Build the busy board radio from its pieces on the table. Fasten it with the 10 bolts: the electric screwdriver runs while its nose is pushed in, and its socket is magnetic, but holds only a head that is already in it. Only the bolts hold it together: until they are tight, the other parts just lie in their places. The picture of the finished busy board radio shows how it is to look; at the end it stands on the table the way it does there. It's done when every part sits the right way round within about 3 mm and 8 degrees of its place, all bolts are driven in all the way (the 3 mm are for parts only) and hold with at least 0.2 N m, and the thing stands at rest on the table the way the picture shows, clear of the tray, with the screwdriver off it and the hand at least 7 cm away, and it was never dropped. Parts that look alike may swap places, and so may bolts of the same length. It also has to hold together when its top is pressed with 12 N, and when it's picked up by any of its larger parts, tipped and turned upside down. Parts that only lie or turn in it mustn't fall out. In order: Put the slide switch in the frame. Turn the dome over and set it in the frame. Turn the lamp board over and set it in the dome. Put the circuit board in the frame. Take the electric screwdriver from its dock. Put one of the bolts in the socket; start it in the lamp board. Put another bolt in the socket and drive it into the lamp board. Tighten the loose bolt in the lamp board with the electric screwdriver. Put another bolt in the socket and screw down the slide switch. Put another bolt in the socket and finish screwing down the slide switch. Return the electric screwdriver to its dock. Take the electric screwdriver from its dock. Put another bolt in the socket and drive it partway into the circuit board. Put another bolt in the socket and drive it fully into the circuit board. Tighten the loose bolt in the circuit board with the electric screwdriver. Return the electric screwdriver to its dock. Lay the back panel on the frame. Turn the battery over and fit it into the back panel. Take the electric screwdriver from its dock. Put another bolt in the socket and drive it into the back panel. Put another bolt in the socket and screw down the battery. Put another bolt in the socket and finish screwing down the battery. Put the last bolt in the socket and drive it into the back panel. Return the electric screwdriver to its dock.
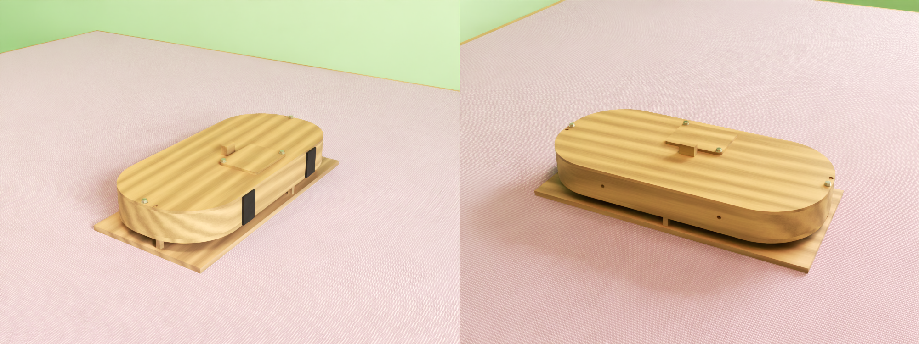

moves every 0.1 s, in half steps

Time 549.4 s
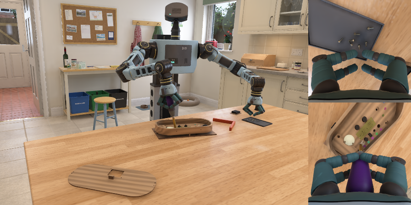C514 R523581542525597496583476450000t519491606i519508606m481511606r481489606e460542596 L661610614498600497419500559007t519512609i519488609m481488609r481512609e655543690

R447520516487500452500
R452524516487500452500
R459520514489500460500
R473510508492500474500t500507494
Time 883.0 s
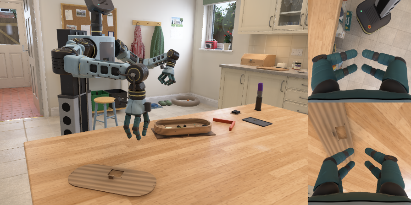C514 R485580451499600500540500592024t519480631i519520631m481520631r481480631e415518481 L521571656476594475428500570008t519512609i519488609m481488609r481512609e474542711

R459518386500480500500
R463514401499482498500
R470510423497486499500
R478508444497490499500
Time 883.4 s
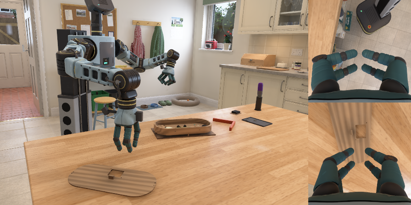C514 R479583434500600501530499595024t519480631i519520631m481520631r481480631e419519482 L521571656476594475428500570008t519512609i519488609m481488609r481512609e474542711

R486504467
hold
R498498497
hold
R499498503
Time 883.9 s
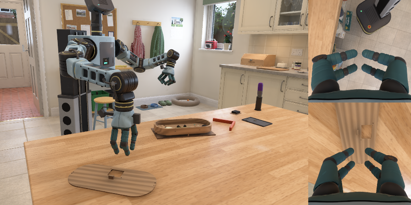C514 R478583431500600501528500596024t519480631i519520631m481520631r481480631e422520482 L521571656476594475428500570008t519512609i519488609m481488609r481512609e474542711

hold
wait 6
R497498502500502500500
R494500501500512500500
R492504502500526500500
